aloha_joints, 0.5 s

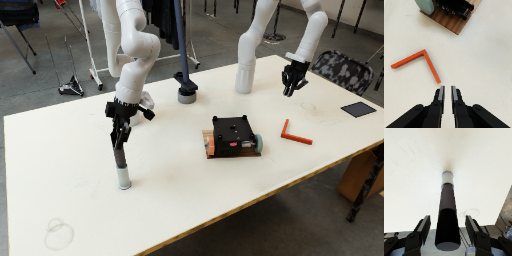R joints -9 18 -3 107 25 57 75, 436 -481 214, -3 -34 -94, 99 -12 1, 60. L joints -28 17 -13 124 -24 43 114, 381 321 155, 6 -33 -94, -99 -17 0, 12. Camera 1190 -627 787, -71 39 -59, 48 88 1
[-0.497, 0.300, -0.233, 2.166, -0.411, 0.759, 1.981, 0.14, -0.163, 0.321, -0.057, 1.866, 0.443, 1.002, 1.307, 0.71]

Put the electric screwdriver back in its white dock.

[-0.496, 0.300, -0.233, 2.166, -0.410, 0.759, 1.980, 0.14, -0.154, 0.298, -0.065, 1.835, 0.428, 1.058, 1.317, 0.71]
